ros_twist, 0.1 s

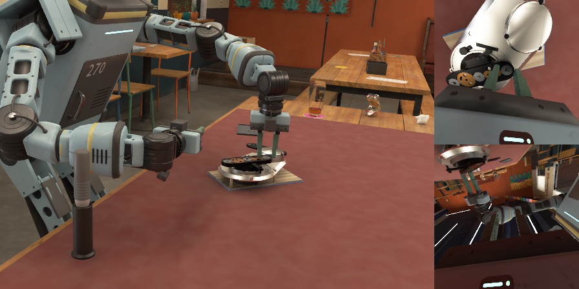R 481 -208 189, 1 100 0, -100 1 0, 35. L 632 25 85, 0 0 -100, 96 27 0, 31. Base. Camera 908 -1388 532, -28 92 -29, 95 31 6

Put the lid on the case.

right_twist: {linear: {x: 0.000, y: 0.000, z: 0.000}, angular: {x: 0.00, y: 0.00, z: 0.00}}
right_gripper: {position: 0.035}
left_twist: {linear: {x: -0.018, y: 0.069, z: 0.086}, angular: {x: -0.01, y: 0.02, z: -0.53}}
left_gripper: {position: 0.062}
cmd_vel: {linear: {x: 0.000, y: 0.000}, angular: {z: 0.00}}
